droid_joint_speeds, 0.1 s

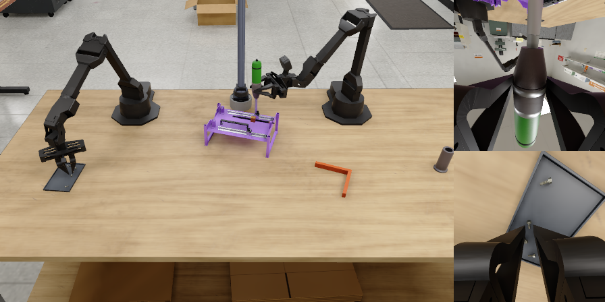R joints -21 25 93 0 62 134, 477 -628 27, 0 0 -100, 42 -91 0, 11. L joints 71 -2 142 0 -52 0, 207 47 208, 33 -94 4, 94 33 0, 36. Camera 1519 -42 956, -78 -1 -63, -1 100 -1

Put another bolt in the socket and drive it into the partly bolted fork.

[0.00, 0.00, 0.00, 0.00, 0.00, 0.00, 0.84, 0.00, 0.00, 0.00, 0.00, 0.00, 0.00, 0.60]
